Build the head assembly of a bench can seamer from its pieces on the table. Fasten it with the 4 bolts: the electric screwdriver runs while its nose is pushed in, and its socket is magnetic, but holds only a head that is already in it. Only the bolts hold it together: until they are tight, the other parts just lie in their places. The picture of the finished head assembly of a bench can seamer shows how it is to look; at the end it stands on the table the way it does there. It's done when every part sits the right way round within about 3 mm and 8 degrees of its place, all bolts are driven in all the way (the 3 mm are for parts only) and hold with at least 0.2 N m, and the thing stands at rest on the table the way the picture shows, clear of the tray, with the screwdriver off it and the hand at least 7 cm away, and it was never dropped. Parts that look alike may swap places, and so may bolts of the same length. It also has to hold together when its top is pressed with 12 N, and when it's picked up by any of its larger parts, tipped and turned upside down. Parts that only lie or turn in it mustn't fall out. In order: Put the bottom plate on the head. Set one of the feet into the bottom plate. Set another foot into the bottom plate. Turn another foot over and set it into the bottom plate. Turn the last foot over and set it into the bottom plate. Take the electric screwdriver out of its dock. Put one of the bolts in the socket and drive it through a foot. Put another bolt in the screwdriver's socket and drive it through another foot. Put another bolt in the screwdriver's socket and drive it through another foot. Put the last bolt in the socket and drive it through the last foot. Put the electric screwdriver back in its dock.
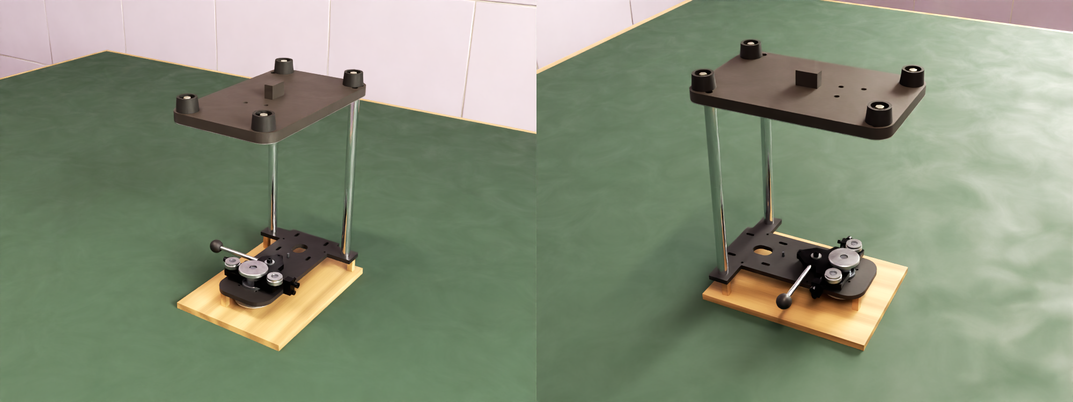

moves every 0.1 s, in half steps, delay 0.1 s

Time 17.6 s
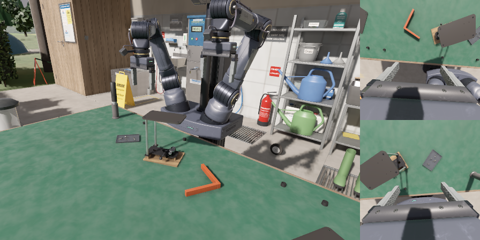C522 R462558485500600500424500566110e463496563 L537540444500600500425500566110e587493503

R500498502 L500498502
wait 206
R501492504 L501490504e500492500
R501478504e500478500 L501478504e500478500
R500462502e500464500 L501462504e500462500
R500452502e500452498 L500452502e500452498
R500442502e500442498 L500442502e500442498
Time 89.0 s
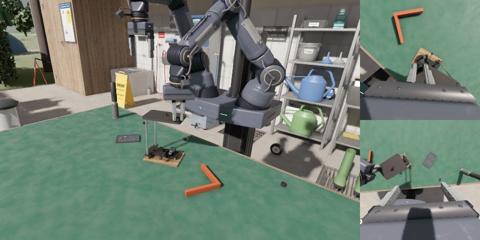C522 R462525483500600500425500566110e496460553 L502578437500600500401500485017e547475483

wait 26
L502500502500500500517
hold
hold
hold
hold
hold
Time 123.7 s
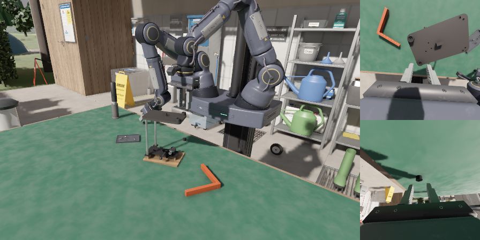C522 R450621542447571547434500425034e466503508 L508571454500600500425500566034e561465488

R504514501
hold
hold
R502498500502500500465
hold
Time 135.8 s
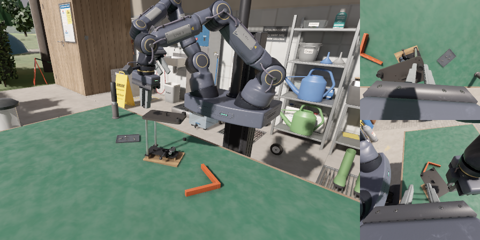C522 R487541475554570454434500425034e489464565 L470570447496600504425495566017e537486480

hold
hold
hold
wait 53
R500498502
R488494511
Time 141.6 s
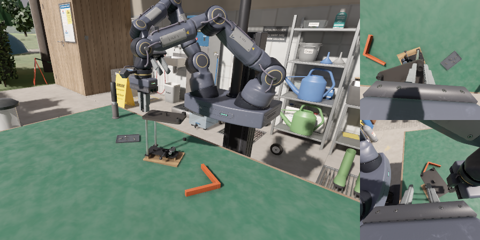C522 R487541475554570454434500425034e489464565 L469573446500600500425500566017e535489481

R470488525
R452488543 L504508501502500498500e493510504
R436490556 L504522501504500497500
R429496562 L504524501
R427500564 L504518499
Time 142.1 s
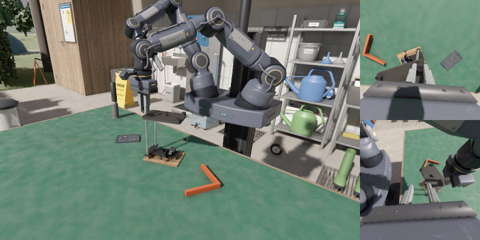C522 R479539482554570453434500425034e490464567 L469574447501600501425500566017e533490481

R432502565 L504512501500500500500
R430502566 L505510503
R433502561
R436506558 L502502502
R447506550
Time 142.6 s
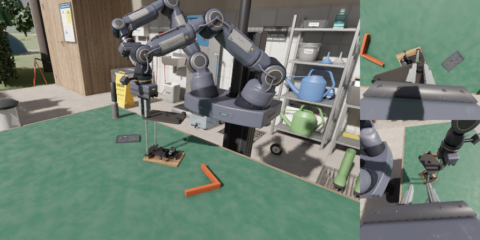C522 R458539500554570453434500425034e486466568 L470578447501600501425500566017e533491481

R463504536
R480502521
hold
hold
hold
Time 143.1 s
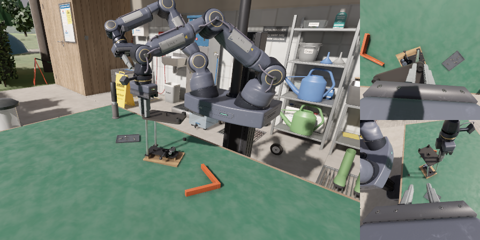C522 R449540508554570453434500425034e482468569 L470578447502600502425500566017e533492481

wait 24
L502502502500500500517
hold
hold
hold
hold
hold
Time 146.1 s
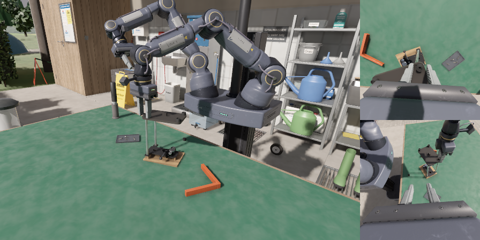C522 R449540508554570453434500425034e482468569 L469579447502600502425500566034e533492481

L504496501
L502482500
L502468500
L504462497
L506466499
L504476499
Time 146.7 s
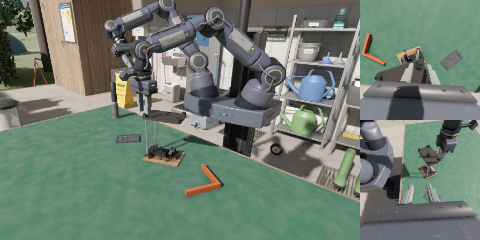C522 R449540508554570453434500425034e482468569 L469574447502600502425500566034e534490481

hold
hold
hold
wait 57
L505490503502502498500
L513472512505510493500
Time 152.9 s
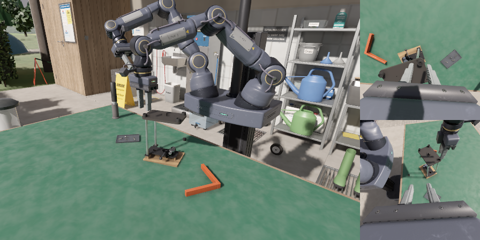C522 R449540508554570453434500425034e482468569 L470571447502600502425500566034e535489481

L526466527505518487500
L545478548507522482500
L558498564508526478500
L568516572509528476500e507490535
L567528568509528476500
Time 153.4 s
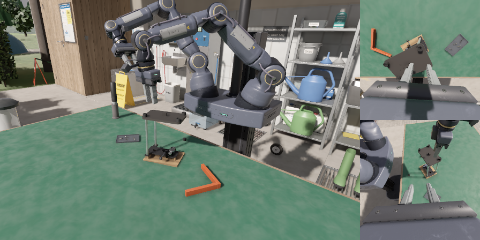C522 R449540508554570453434500425034e482468569 L477566456515599506437505577034e537486484

R502498500 L567536568509530476500
L567538566509530476500
L564540564509528476500
L562544563509528476500e491514535
L557548558510528478500
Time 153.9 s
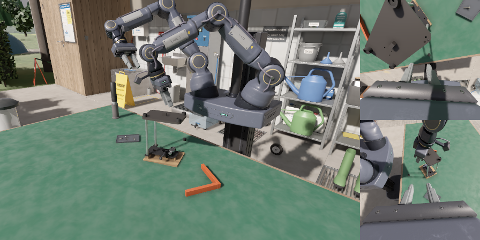C522 R449540508554570453434500425034e482469569 L494576473537592506461510591034e538485492

L556556556510530478500
L552564546509528476500
L547570539509528476500
L537574533510528478500
L531578530510528478500
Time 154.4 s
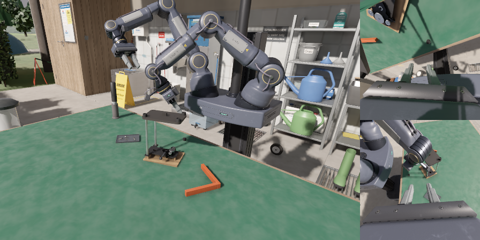C522 R449540508554570453434500425034e482468569 L507591486557582501487507599034e533493499

L525578523508528478500e466582521
L519572514507524482500
L514562507506516489500
L508544500503508493500
L504522499
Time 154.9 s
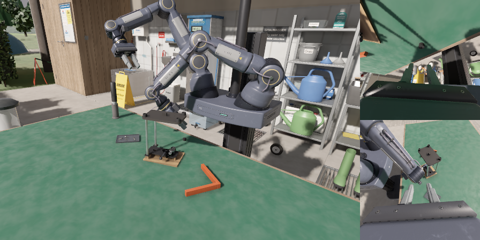C522 R449540508554570453434500425034e482469569 L512610491570571493510501600034e525511503

hold
hold
hold
hold
L502498500
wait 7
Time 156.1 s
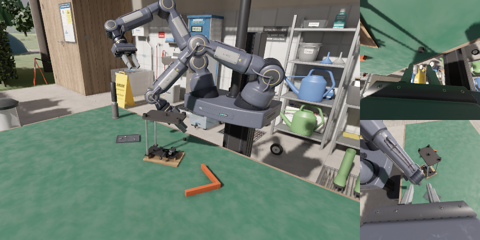C522 R449540508554570453434500425034e482469569 L512613491571570492511500599034e524514503

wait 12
L502508500
L504526499
L506542499
L506542499
L504536501
L502528502
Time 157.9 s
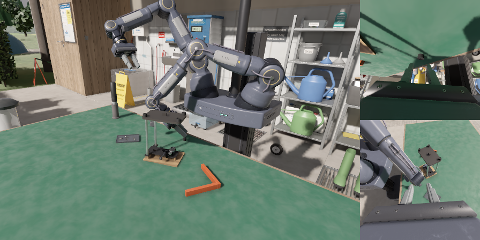C522 R449540508554570453434500425034e482469569 L513620490571570492511501599034e522519502

L504520501502500502500
L504510499
hold
hold
L502498502498500500466
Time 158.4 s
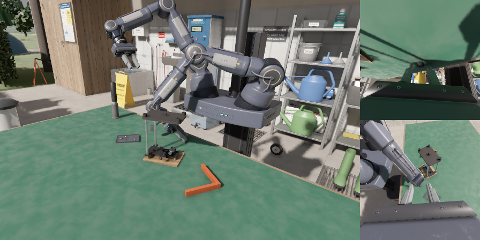C522 R449540508554570453434500425034e482469569 L513625490571570493511500599034e521523502

hold
L502498500
hold
hold
hold
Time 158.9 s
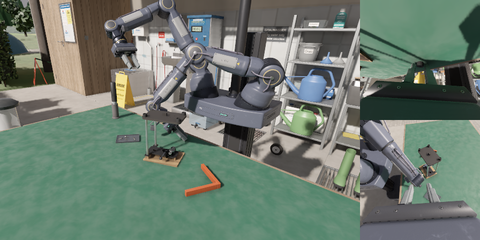C522 R449540508554570453434500425034e482469569 L513624490571570492511500599018e521523502

hold
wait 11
R504498499500500500503 L502492500502502502500
L500470500504504509500e510460508
L498444500508506519500
L495418497515510534500
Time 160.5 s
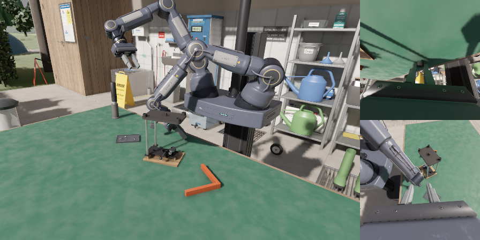C522 R449540508554570453434500425034e482469569 L513622490569572492512499599018e522519502

R510498498501502496495 L494404491522514547500
R525498485509508482500 L493400485523516552500
R545502470516514468500 L490402482523518552500e589364457
R561504459523518454500 L489404478521518551500
R570504451528522445500 L490400471521518551500
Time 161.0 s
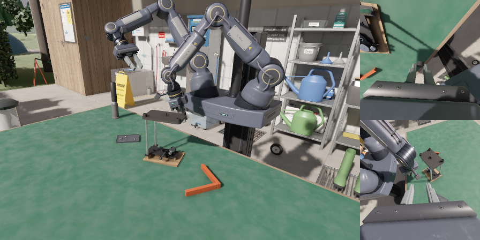C522 R453541505559566454431512428032e481469568 L511600488535594501527489596018e539484496

R571504449527524443500 L493402467523516550500
R573504448527526443500 L492400463525516550500
R571502447527526443500 L492400459523516552500
R569502447527524443500e472522485 L489402455523516552500
R566502445527524443500 L490406453523518552500
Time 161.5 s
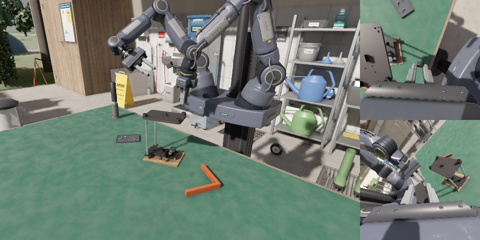C522 R473542490579540453440566455032e474473562 L507572478486597521548488587018e569462474

R564502446529524443500 L489408449523518550500
R562500446527524443500 L493412444522516548500
R562502446527524443500 L495418444522514547500e569506457
R562502444528524445500 L497434454516512540500
R557502447525522452500 L498456470510510527500
